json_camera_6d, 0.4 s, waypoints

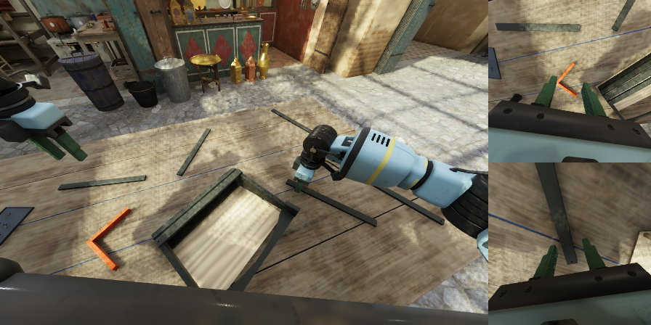R 207 79 598, 1 66 75, -54 63 -55, 46. L -415 -19 384, 0 65 76, 100 5 -5, 46. Base. Head 4 49. Camera 534, 0 -66 -75
{"right": {"position": [0.207, 0.079, 0.598], "rotation": [0.841, 0.403, -0.360, -0.540, 0.634, -0.553], "gripper": 0.046}, "left": {"position": [-0.415, -0.019, 0.384], "rotation": [0.073, -0.754, 0.652, 0.997, 0.054, -0.048], "gripper": 0.046}, "base": [0.000, 0.000, 0.000], "head": [0.071, 0.852]}

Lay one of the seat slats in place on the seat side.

{"right": {"position": [0.213, 0.082, 0.604], "rotation": [0.841, 0.403, -0.360, -0.541, 0.635, -0.552], "gripper": 0.046}, "left": {"position": [-0.415, -0.019, 0.384], "rotation": [0.070, -0.754, 0.653, 0.998, 0.052, -0.047], "gripper": 0.046}, "base": [0.000, 0.000, 0.000], "head": [0.071, 0.852]}
